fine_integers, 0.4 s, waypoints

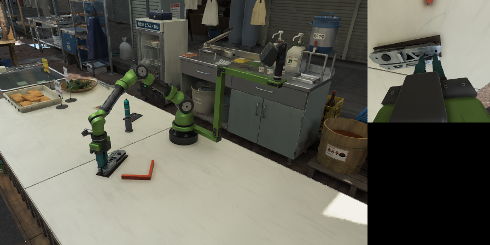R 495 -30 50, 1 -1 -100, 88 48 0, 22. Camera 954 982 785, -62 -64 -45, -72 69 1
49490,-3021,4990,16037,26914,-39,2152

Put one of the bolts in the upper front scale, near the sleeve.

49118,-3260,7726,16209,26673,-9,2152
